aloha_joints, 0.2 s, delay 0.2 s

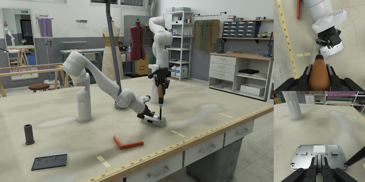R joints -25 69 -55 110 -10 26 109, 399 -19 72, -25 78 -57, 95 30 0, 8. L joints 46 30 13 77 -7 73 -114, 465 10 247, 1 -1 -100, -99 14 -1, 36. Camera 1424 -866 599, -78 56 -27, 58 81 0
[0.805, 0.532, 0.234, 1.349, -0.124, 1.267, -1.997, 0.42, -0.428, 1.198, -0.951, 1.926, -0.183, 0.460, 1.907, 0.09]

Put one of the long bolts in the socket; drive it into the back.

[0.805, 0.532, 0.234, 1.346, -0.124, 1.271, -1.997, 0.23, -0.428, 1.198, -0.951, 1.927, -0.183, 0.460, 1.907, 0.11]
